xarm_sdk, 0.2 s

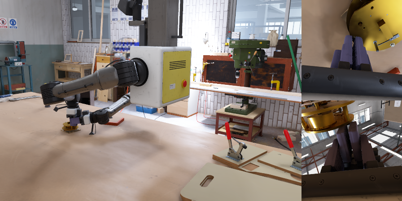R 554 114 82, 83 53 -14, -54 84 0, 31. L 560 118 57, 1 0 -100, 54 -84 0, 4. Base. Camera -716 1106 557, 56 -80 -22, -81 -58 1
right.set_servo_cartesian([553.5, 114.1, 82.0, -178.1, 81.8, -145.5])
right.set_gripper_position(276)
left.set_servo_cartesian([559.9, 118.2, 57.0, 180.0, -0.4, 33.0])
left.set_gripper_position(39)
base.move(0.0, 0.0, 0.0)

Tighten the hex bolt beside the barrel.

right.set_servo_cartesian([550.7, 115.9, 82.0, -181.0, 82.1, -156.8])
right.set_gripper_position(4)
left.set_servo_cartesian([559.2, 120.3, 40.0, 180.2, 0.0, 24.0])
left.set_gripper_position(0)
base.move(0.0, -0.1, 0.0)
